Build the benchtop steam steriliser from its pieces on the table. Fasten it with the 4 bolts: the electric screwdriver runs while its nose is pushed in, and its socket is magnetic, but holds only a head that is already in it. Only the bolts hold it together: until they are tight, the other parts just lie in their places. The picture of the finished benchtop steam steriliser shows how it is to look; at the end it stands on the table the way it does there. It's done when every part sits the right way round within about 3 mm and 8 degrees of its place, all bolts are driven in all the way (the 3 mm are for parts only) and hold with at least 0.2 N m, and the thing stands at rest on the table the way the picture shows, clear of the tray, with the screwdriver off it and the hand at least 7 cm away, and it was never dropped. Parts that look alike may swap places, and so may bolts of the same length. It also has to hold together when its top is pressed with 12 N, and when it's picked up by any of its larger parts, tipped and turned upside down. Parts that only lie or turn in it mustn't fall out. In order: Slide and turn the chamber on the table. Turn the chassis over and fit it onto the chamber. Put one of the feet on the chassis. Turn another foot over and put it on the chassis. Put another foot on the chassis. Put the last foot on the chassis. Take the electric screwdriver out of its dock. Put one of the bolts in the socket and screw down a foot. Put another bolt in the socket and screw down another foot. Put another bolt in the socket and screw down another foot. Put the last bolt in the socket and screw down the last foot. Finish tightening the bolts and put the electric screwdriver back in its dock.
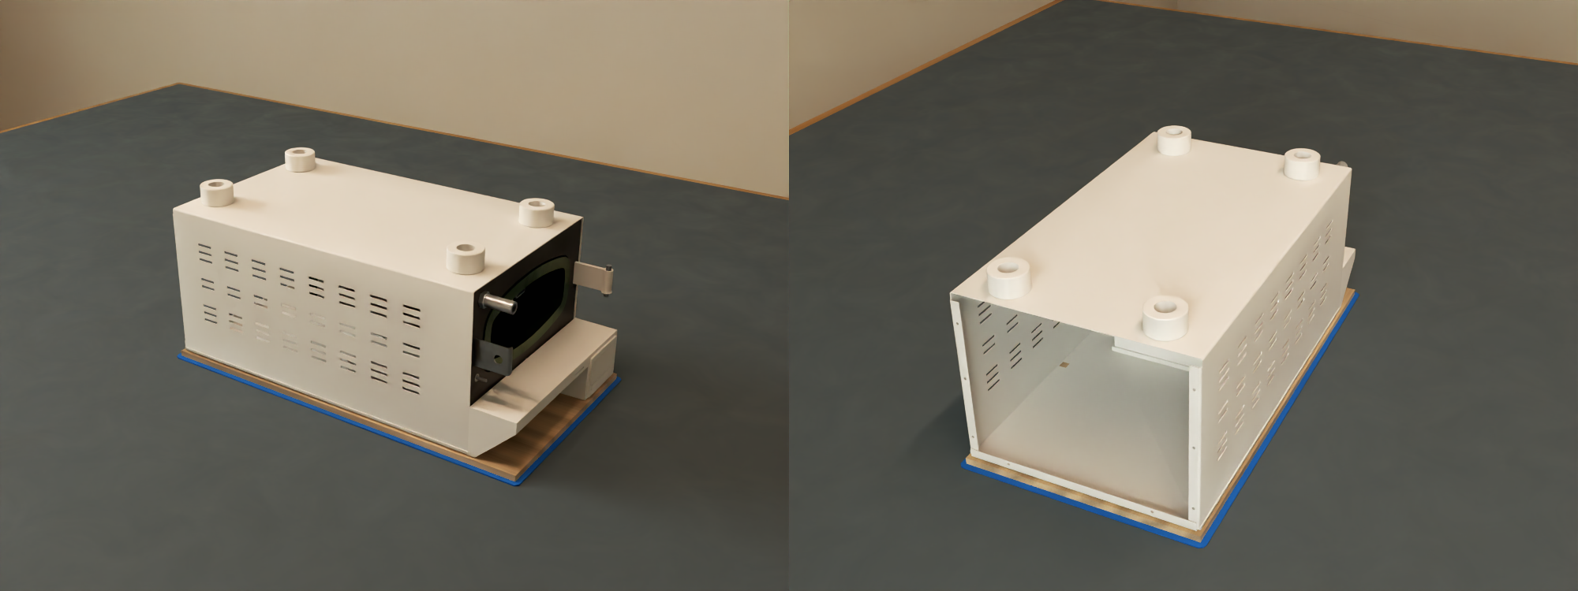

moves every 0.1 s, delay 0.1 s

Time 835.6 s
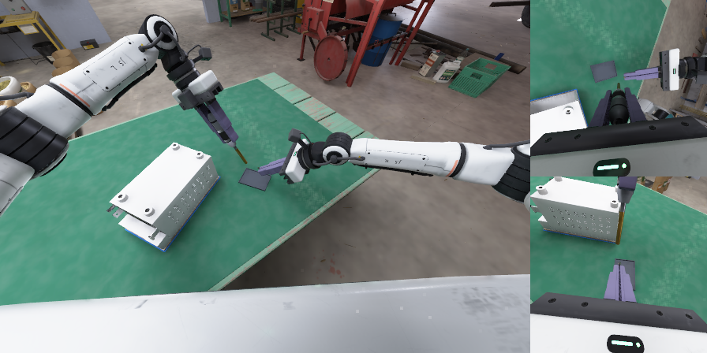C554 R498620342431567527537500593002e608553290 L479591349548586482579449466030e414545294

L506502499499498497500
hold
L499499500500500500500
hold
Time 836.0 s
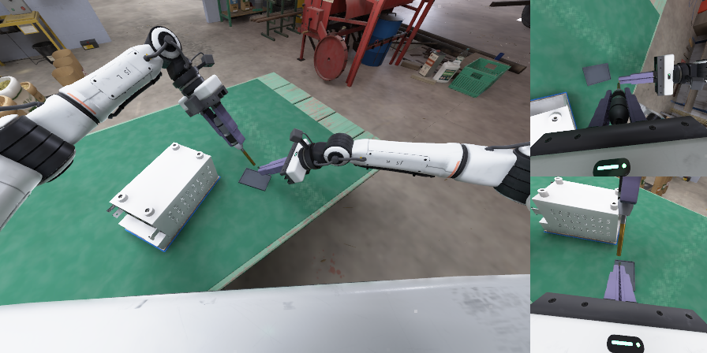C554 R498620342431567527537501593002e609553290 L482592349552584481578445469030e414546294

hold
hold
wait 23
L501500500
L503502500
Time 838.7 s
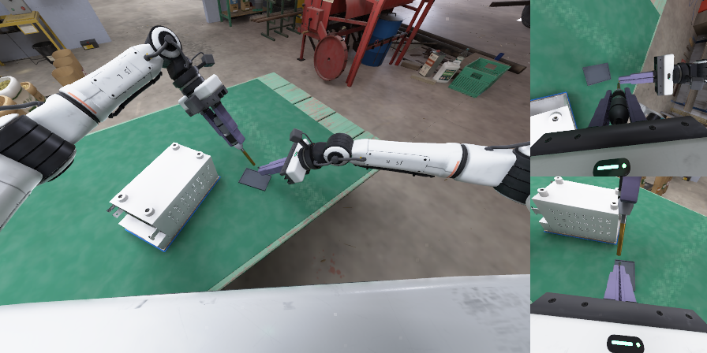C554 R498620342431567527537501593002e608553290 L482592349551584481578445469030e414546294

L505504501
L506505501
L505505500
hold
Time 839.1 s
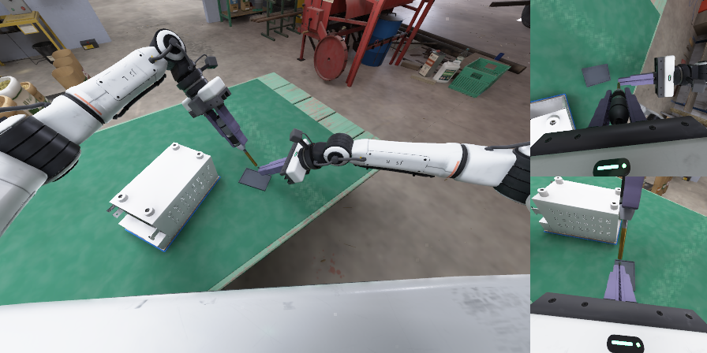C554 R498620342431567527537501593002e608553290 L484594349551584481578445469030e416547294

L500500500
hold
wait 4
L501500500
hold
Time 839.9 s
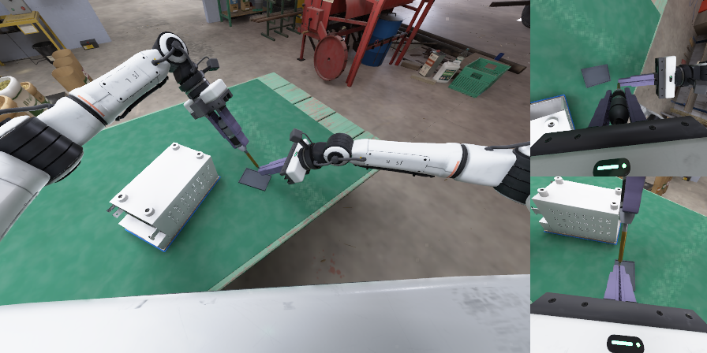C554 R498620342431567527537501593002e608553290 L484595349551584481578445469030e416547294

L502502499
L503504498
L503505499
L503505499
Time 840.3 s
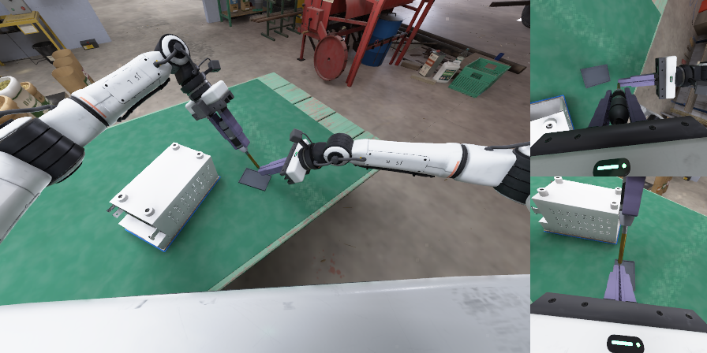C554 R499620342431568527537501593002e608554290 L485596349551584481578445469030e416548294

L503506499
L503506498
hold
L502503499
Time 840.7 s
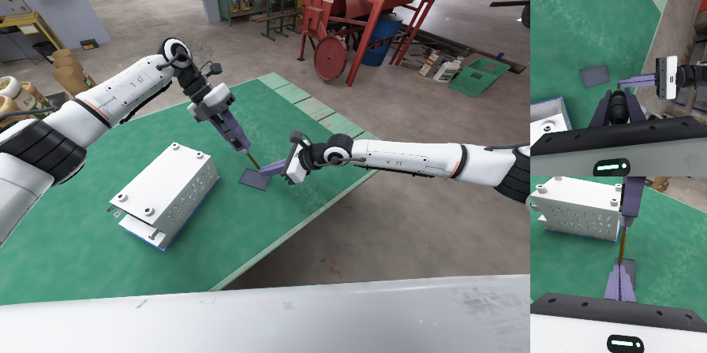C554 R499621342432568527537501593002e608553290 L486597348551584481578445469030e416549294

hold
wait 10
L502503499
hold
L503503499
